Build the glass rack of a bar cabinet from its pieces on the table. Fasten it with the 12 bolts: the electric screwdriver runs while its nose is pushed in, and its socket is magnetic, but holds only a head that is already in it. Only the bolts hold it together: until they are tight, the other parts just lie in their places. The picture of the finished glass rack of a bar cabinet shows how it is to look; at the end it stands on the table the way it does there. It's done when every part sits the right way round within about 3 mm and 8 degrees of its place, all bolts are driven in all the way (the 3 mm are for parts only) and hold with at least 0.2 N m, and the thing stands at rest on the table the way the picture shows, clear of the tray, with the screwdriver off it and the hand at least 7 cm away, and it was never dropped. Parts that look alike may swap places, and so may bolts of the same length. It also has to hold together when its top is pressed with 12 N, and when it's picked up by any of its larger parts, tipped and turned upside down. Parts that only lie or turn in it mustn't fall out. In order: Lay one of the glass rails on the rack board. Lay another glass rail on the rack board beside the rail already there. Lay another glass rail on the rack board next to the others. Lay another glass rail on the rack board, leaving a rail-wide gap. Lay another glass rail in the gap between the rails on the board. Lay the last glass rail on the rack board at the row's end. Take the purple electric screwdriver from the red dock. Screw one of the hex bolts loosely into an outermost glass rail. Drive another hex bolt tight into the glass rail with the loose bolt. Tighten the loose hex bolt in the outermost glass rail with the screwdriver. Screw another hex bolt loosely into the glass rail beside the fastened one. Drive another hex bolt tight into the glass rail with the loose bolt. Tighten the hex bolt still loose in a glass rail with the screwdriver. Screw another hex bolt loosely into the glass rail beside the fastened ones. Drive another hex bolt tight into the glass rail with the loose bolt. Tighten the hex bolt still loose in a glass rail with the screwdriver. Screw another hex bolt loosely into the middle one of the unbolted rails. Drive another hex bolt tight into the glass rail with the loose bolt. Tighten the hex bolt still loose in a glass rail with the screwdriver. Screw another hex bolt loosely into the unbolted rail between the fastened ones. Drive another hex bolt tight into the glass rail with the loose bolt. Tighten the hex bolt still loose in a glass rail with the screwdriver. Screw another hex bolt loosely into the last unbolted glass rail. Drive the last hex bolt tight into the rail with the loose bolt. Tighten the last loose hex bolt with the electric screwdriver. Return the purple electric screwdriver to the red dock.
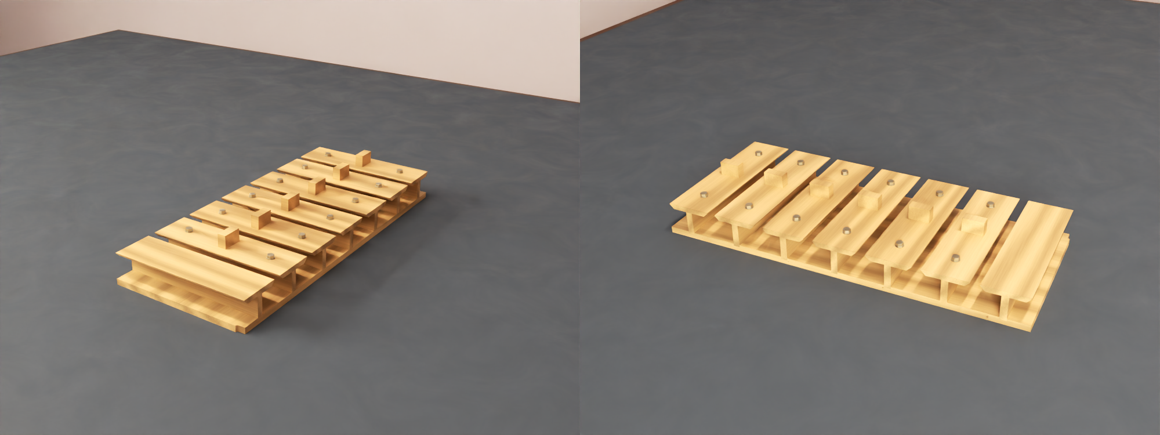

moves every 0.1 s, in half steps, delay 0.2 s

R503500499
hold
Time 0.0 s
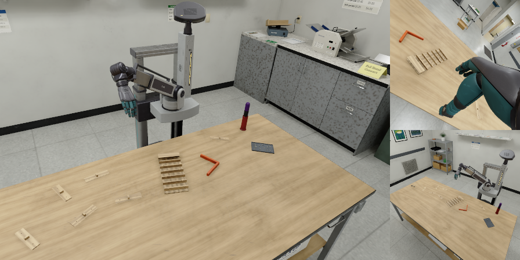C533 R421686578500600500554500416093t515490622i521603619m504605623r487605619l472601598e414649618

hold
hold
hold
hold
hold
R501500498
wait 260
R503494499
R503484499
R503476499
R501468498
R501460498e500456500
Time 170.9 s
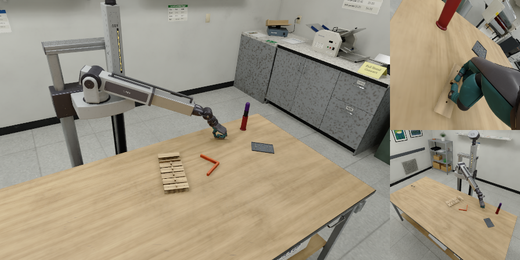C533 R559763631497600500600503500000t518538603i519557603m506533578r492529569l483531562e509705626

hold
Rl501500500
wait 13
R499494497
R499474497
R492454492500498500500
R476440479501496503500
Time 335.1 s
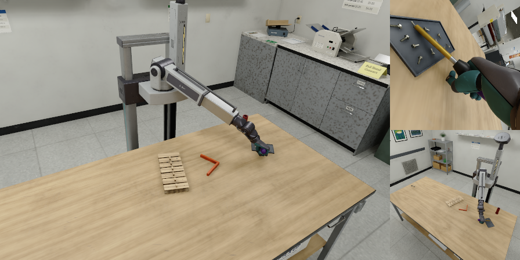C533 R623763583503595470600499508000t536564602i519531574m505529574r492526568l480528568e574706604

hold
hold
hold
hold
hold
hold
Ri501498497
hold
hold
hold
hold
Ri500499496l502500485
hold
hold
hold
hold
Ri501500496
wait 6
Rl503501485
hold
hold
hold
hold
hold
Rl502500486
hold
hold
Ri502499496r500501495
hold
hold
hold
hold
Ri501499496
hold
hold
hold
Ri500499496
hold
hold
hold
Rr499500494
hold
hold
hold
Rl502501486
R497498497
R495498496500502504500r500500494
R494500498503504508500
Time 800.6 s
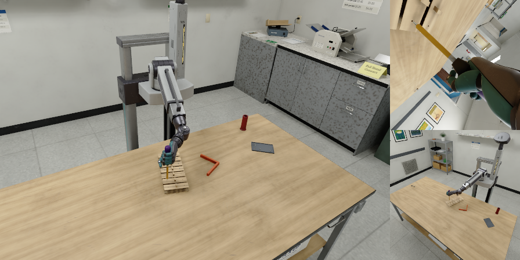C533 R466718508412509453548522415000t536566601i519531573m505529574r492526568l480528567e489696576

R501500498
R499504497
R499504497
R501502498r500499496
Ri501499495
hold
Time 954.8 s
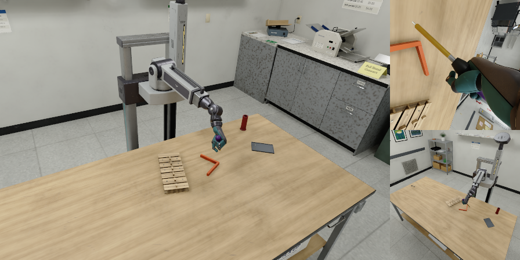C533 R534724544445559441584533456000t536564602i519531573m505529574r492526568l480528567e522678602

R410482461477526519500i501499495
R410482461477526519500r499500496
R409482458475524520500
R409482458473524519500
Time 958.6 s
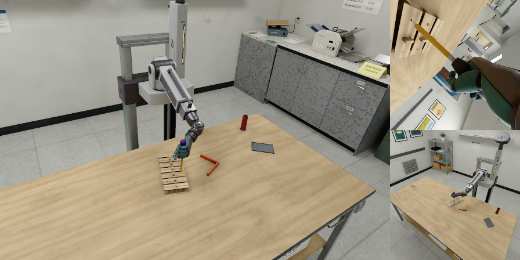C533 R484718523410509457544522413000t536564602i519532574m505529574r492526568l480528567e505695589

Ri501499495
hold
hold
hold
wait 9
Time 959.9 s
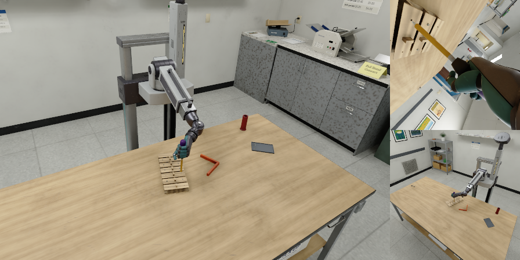C533 R484718523410509457544522413000t536564602i519531573m505529574r492526568l481528567e505695589

hold
Rl503501487
hold
hold
Rr500501496l502501487
Ri500499496
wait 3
R501502498
R502504496r500500496
Ri501499496
Rl501501487
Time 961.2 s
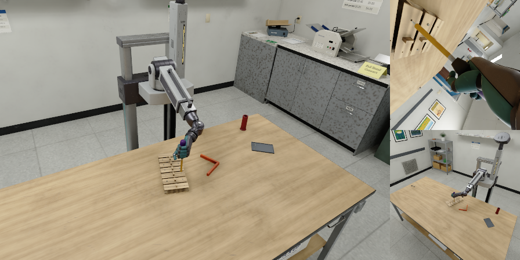C533 R484718523410509457544522413000t536564602i519531573m505529574r492526568l480528567e505696588

hold
Rr499499496
hold
hold
hold
Rr500500496
Rl502501486
hold
hold
hold
Rr500500496
hold
hold
Rl502501486
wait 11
Ri501499496r501500496
hold
hold
Rr500500496
Rl502501485
hold
hold
Rr499500496
hold
hold
hold
hold
hold
hold
hold
hold
hold
hold
Rr500500496
hold
R501502498
R501506498
R499506497
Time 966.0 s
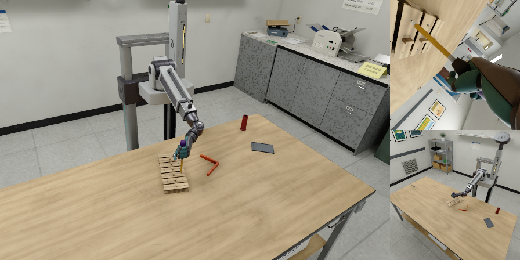C533 R484718523410509457544522413000t536564602i519531574m505529574r492526568l480528567e505696588

R498504499
hold
hold
hold
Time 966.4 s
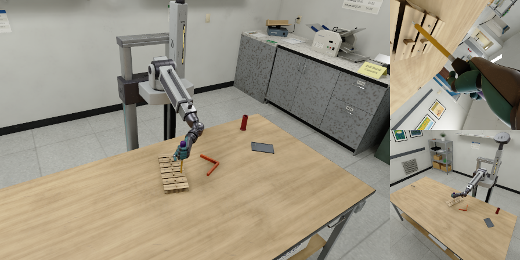C533 R484719523410509457544522413000t536564602i519531574m505529574r492526568l480528567e505697588

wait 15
Rl501500485
Ri501500495
hold
Rl502501485
hold
Rt498502499
Rl502501485
Rt497502499
hold
Rt497503499
Rt498502499i501499496
Rt499501499
hold
hold
Rt498502500
hold
hold
Rt497503499
hold
Rt497503498
hold
Rt497503498
hold
hold
Rl503501485
Rt497503498
R501500498i501498496
Rl502501485
R502502501t497503499
R502504501t498502500
Rt499501500i501499495
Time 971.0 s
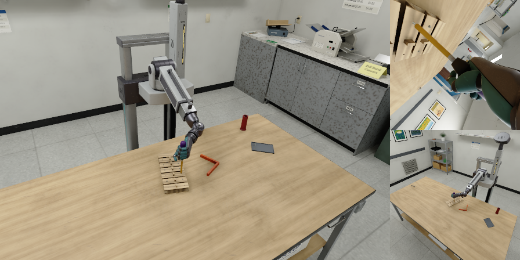C533 R484720523410509457544522413000t534565601i519531574m505529574r492526568l480528567e505697588

R499502497t500501500
R499502497
hold
Rl502501486
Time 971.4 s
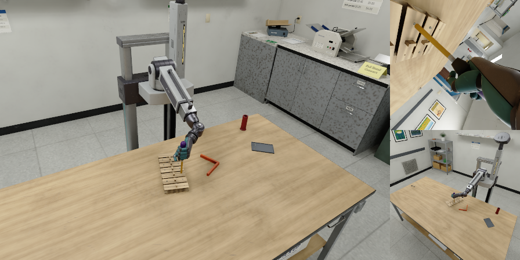C533 R484720523410509457544522413000t536564603i519531574m505529574r492526568l480528567e506698588

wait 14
Rl501501486
hold
hold
Rr501500496l502501486
hold
hold
Rr500500496
hold
hold
hold
Rr499500496l502501486
hold
hold
Ri501500495
hold
hold
hold
Rt498502499
hold
Rt497502498
hold
Rt497503498i501499496
hold
hold
hold
hold
Rr500500496
hold
Rt497503500
hold
hold
R500502500
Ri501498495
R500500500t497504498
Rt498503498
Rt499501499
Rt500501499
R501502498
hold
hold
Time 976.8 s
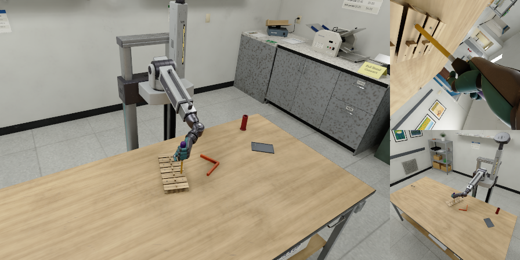C533 R484721523410509457544522413000t536564603i519531574m505529574r492526568l480528567e506698588

hold
hold
Rr501500497
hold
Ri501499495
hold
hold
Rr500500496
hold
hold
Rr499500496
hold
Ri501500495
hold
hold
hold
hold
Rr500500496
hold
hold
hold
Rr501500496
hold
hold
hold
Ri501499495
hold
Rr500500496
hold
hold
hold
hold
Rr499500496
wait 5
Rr500500496
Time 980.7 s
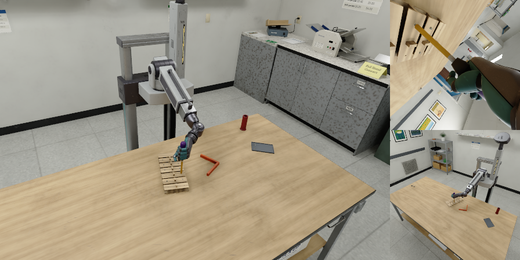C533 R484721523410510457544522413000t536564603i519532573m505529574r491526568l480528567e505698588

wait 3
Rr501500496
hold
R501502498
R501504498i501498495
R501506498
R501506498
R501506498r500500496
R501506498
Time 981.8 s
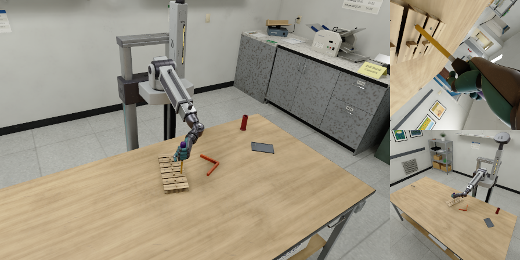C533 R484721523410510457544522413000t536564603i519531574m505529574r492526568l480528567e505698588

Rl502501487
R501506498i501499495
hold
R501504498
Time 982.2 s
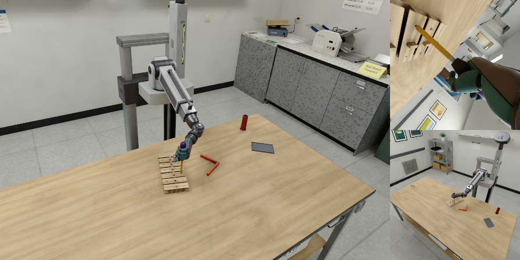C533 R484721523410510457544522413000t536564603i519531574m505529574r492526568l480528567e505698588

hold
R501504498
hold
Ri501500495r499500496
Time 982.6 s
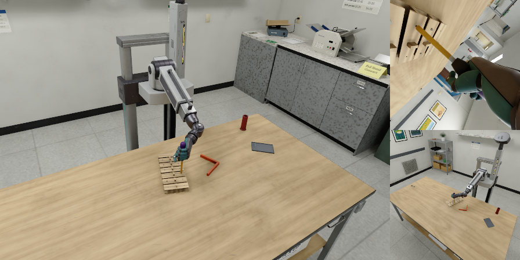C533 R484722523410510457544522413000t536564603i519531574m505529574r492526568l480528567e505698588

hold
R501506498
hold
R501504498r500500496
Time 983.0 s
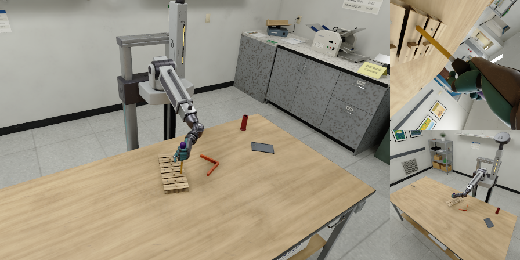C533 R484722523410510457544522413000t536564603i519532574m505529574r491526568l480528567e505698588

hold
Rr501500496
hold
hold
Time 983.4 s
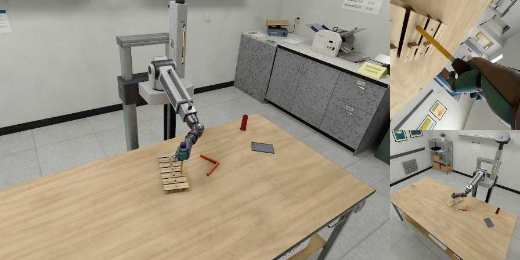C533 R484722523410510457544522413000t536564603i519532574m505529574r491526568l480528567e505698588

hold
hold
R501502498
R501500498l503501487
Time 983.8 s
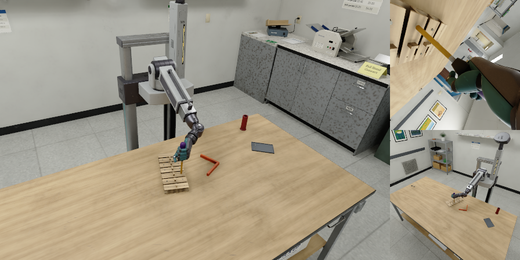C533 R484722523410510457544522413000t536564603i519532574m505529574r492526568l480528567e505699588

R501498498i501499495
R501498498
hold
hold
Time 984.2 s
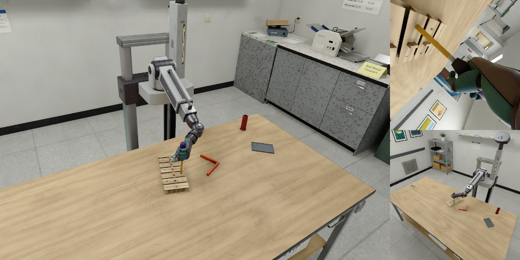C533 R484721523410510457544522413000t536564603i519532574m505529574r492526568l480528567e505698588

hold
hold
hold
hold
Rl502501487
hold
hold
Rr499500496
hold
hold
hold
Rr500500496
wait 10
Rr501500496
hold
hold
Rr500500496
hold
hold
hold
hold
Rl501501487
hold
hold
Rr499500496l502501487
hold
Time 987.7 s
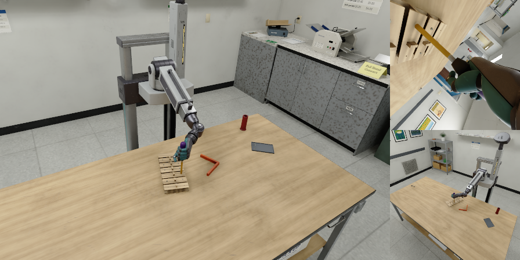C533 R484721523410509457544522413000t536564603i519531574m505529574r491526568l480528567e505698588

Ri501498495
hold
Rr500500496
Rl502501486
hold
Ri501499495
R500502496503500499500
R496504490509502495500
R492506482516502494500
R492510473523502492500
R492512466529502493500
R491514464531502493500
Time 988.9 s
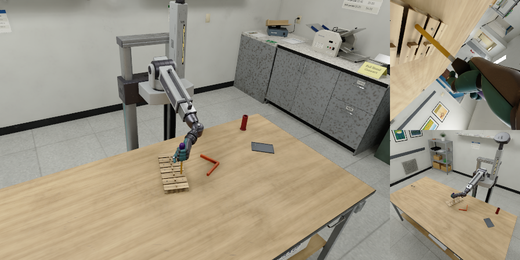C533 R483722520410516459544528414000t536564603i519531574m505529574r491526568l480528567e504695583

R493514465531502493500r501500496
R493516469529502493500
R495516476526504495500i501500495
R496512483519504497500
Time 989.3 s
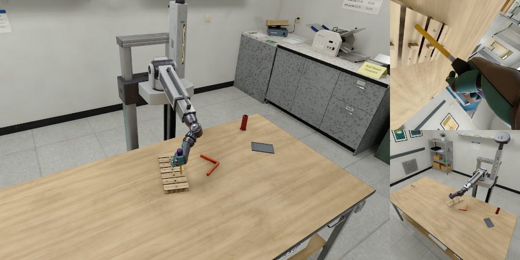C533 R481726513411529466544544422000t536564603i519531574m505529574r492526568l480528567e503689570

R498506488512502496500
R498500495r500500496l503501486
R501494498
R502486501i500499495
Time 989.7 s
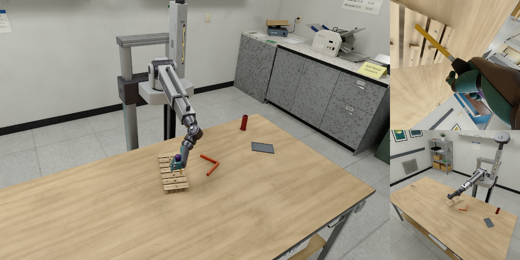C533 R480728510411535472543553427000t536564603i519532574m505529574r492526568l480528567e503688564

R500482500
Rl502501486
Rr499500496
Ri501499495
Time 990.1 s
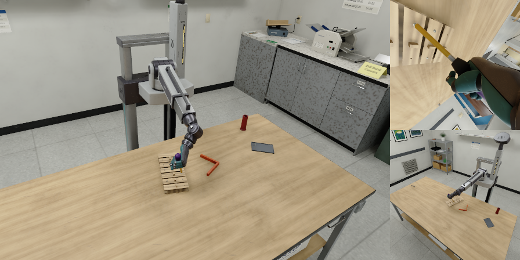C533 R480726510411535472544553427000t536564603i519532573m505529574r492526568l481528567e503686565

hold
Rl502501486
hold
hold
hold
hold
hold
hold
hold
Rl501501486
hold
hold
Rr500500496l502501486
hold
hold
Ri501499496
hold
hold
Rr501499496
hold
hold
hold
hold
hold
Rr499500495l502501485
hold
hold
Rr500500496
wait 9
Rr500501496
hold
hold
Ri501498495
hold
hold
hold
Rr500500496
hold
Ri501499495
hold
hold
Rr499499496
hold
hold
hold
Rr500500496
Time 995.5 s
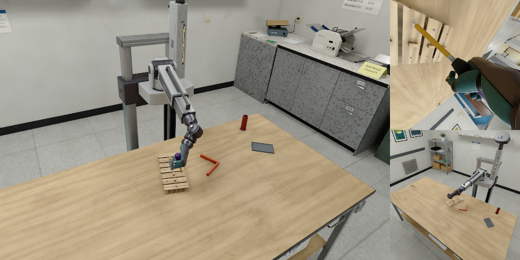C533 R480726510411535472543553427000t536564603i519531574m505529574r491526568l480528567e503686565

R502482501
R507456503i501500495
R526444515500498500500
R550444531499496502500
R568462545498494504500
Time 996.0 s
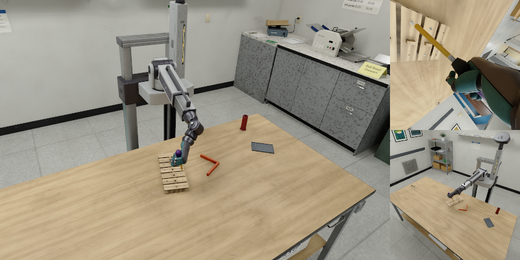C533 R483718512411535471544553427000t536564603i519532573m505529574r491526568l480528567e505679567

R580484553498494504500
R586498555497494503500
R587502558497492503500
R585500557497492503500r501500496
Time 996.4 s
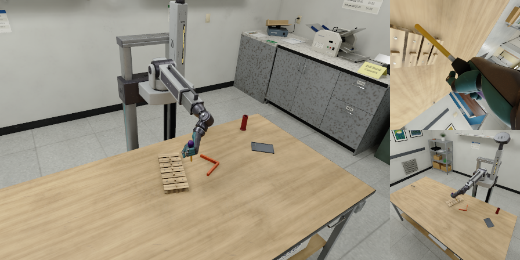C533 R500713523411532466546552428000t536564603i519532573m505529574r491526568l480528567e518676578

R585500557497494503500i500499496
R586502555495492502500
R587502556495492502500r500500496
R587502558495492502500
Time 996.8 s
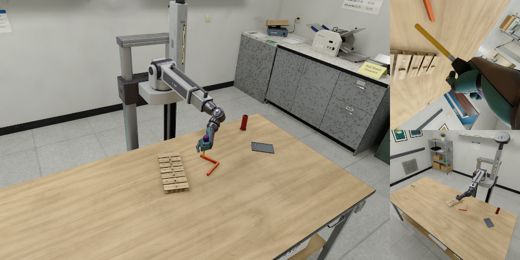C533 R519713536413527459549551429000t536564603i519532573m505529574r492526568l480528567e532678592

R585502557493492501500
R585502557493492501500t498502499
R586502555493492501500i501499496
R586502553492492499500
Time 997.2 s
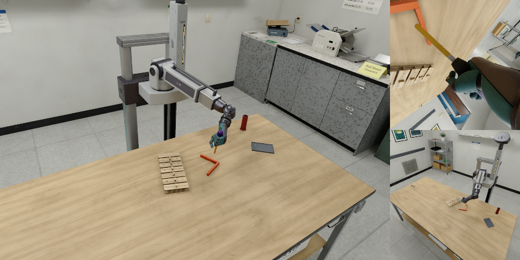C533 R538713549415523452553548430000t536564603i519532573m505529574r492526568l480528567e547681605

R586500555492492499500r499500496
R585500557492492499500t499501499
R585502557490494498500
R585502557490494498500
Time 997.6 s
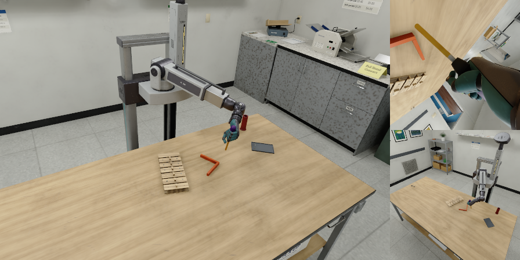C533 R557713561419519445557543430000t536564602i519532574m505529574r491526568l480528567e561683618

R585500557490492498500
R586498555491494496500
R586500555489494495500
R584500554489494495500r500500496
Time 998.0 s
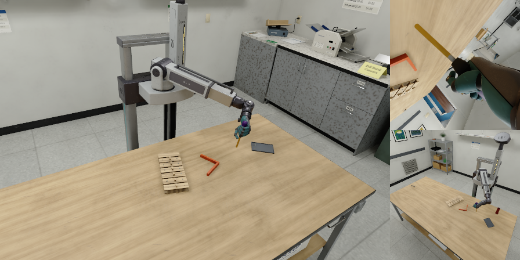C533 R577713574422515440561536430000t536564602i519532574m505529574r491526568l480528567e576687631

R584498554490496494500
R584500554490496494500
R580504553490496494500
R569520544492496494500
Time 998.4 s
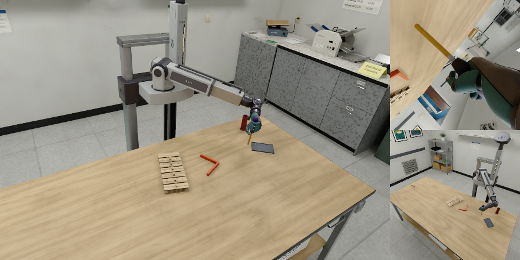C533 R596713587425512435565527429000t536564602i519532574m505529574r492526568l480528567e592691644

R553540533493496495500
R532550517495498496500
R513548505
R500532500
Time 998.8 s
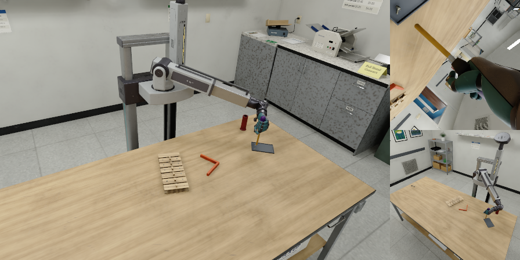C533 R608721595426510433567521429000t536564602i519532573m505529574r492526568l480528567e602700651

R498512499
hold
R499498497
hold
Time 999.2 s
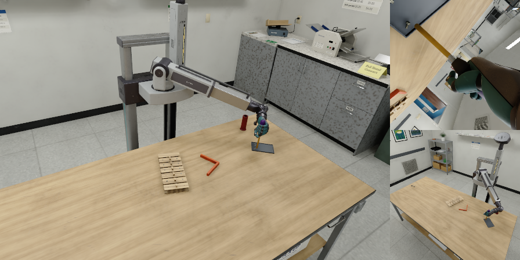C533 R608725595426510433567520429000t536564602i519532573m505529574r492526568l480528567e603704652

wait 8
Rr501500496
hold
hold
hold
Ri501499496r500500496
hold
Rr499500496
hold
hold
hold
hold
hold
hold
R499500497
R499504497
R496510498
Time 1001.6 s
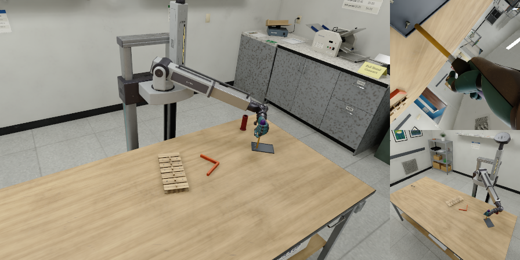C533 R608725595426510433567521429000t536564602i519531574m505529574r492526568l480528567e603704652

R496510500
R496506505
R494502508
R493500512
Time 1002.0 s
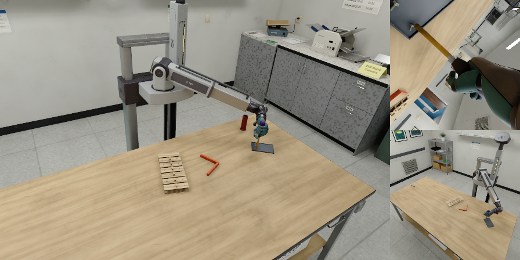C533 R608727596426510433567520429000t536564602i519531574m505529574r492526568l480528567e602705652

R491498511
R489498511
R488496508
R491494505
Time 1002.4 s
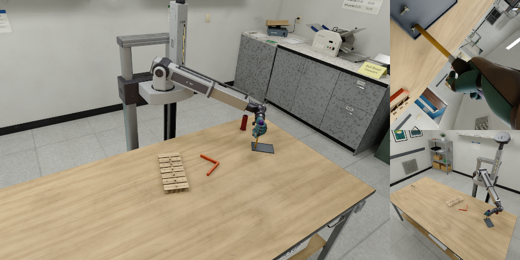C533 R606727599427510433568520429000t536564602i519531574m505529574r492526568l480528567e600705655

R496486500
R499478497
R500484496
hold
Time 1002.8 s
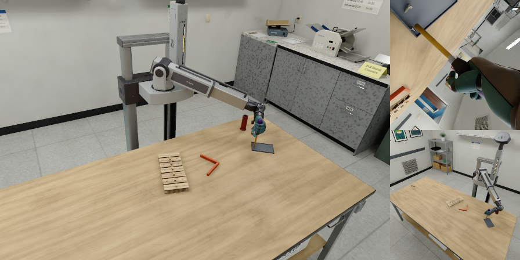C533 R605725599427510433568521429000t536564602i519531574m505529574r492526568l480528567e599703655

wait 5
Rl502501484
hold
Rr500501496
hold
hold
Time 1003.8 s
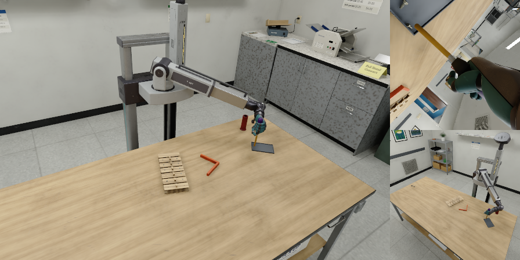C533 R605724599426510433567521429000t536564602i519531574m505529574r492526568l480528567e599703655

hold
Rr500500496
hold
Rl502501485
hold
hold
hold
hold
hold
Rr500499496
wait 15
Rr500500497
hold
hold
hold
hold
hold
hold
R496494498501502498500
R489484500503508499500
R481480503503514499500i500499496
R471486507500522500500r499500496
R469498507500524500500
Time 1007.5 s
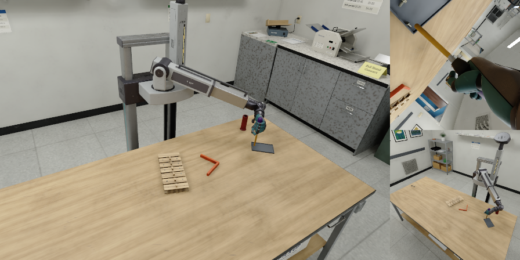C533 R603722600424511436565521427000t536564602i519531574m505529574r492526568l480528567e600700655

R481514503
R494518500503506499500
Ri501499496
R499502497
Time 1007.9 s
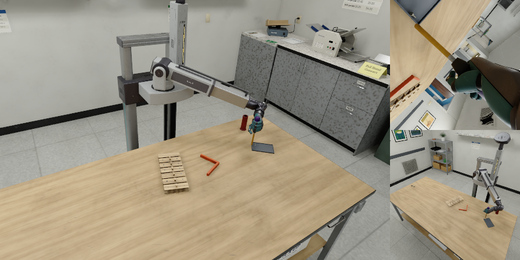C533 R598723601417510446555521419000t536564602i519531573m505529574r491526568l480528567e601702654

hold
Rr500501496
R498498499
hold
hold
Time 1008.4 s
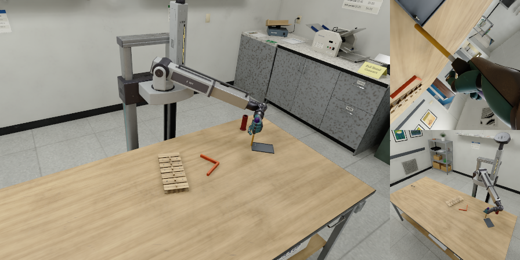C533 R598724601416511447554521419000t536564602i519531573m505529574r491526568l480528567e601702654

hold
hold
Rr500500497
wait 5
Rr501499496
hold
Rl502501486
hold
Rr500500496
hold
hold
Rr499500496
hold
R499500497
R502506496
R502510494
R502510494
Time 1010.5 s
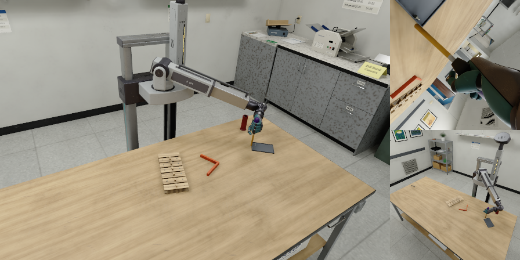C533 R598725601416511447554521419000t536564602i519531573m505529574r491526568l480528567e601703654

R502510496
R503508499
R504502500
R504496500
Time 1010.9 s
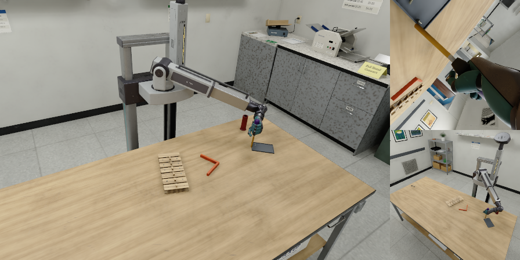C533 R599727601416511447554521419000t536564602i519531573m505529574r491526568l480528567e602705653

R503492499
R501484498
R499480497
Ri501500496
